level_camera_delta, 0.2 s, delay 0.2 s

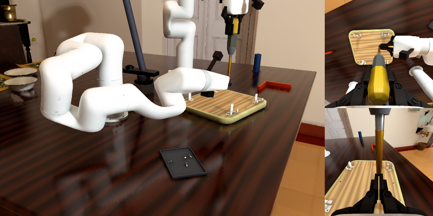R 235 318 1112, 67 24 70, 72 0 -69, 2. L 254 118 1131, 0 100 0, -74 0 -67, 31. Camera 454, 0 35 93, 100 0 0

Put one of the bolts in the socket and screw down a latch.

R500500500500500500498 L500498499498557499469
